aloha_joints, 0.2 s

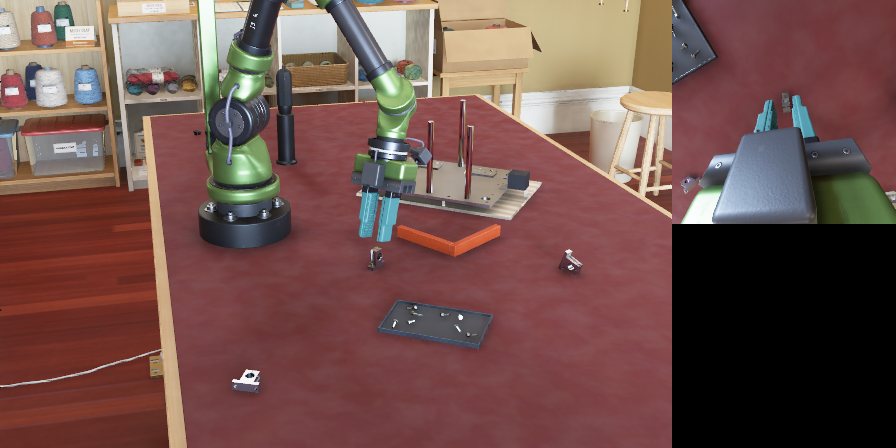R joints 31 13 -7 132 -34 47 106, 189 -219 65, -21 -19 -96, -67 75 0, 25. Camera -162 -1522 617, 20 91 -37, 98 -22 -1
[0.535, 0.222, -0.128, 2.311, -0.599, 0.815, 1.853, 0.27]

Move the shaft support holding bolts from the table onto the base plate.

[0.587, 0.194, -0.095, 2.308, -0.459, 0.796, 1.728, 0.27]
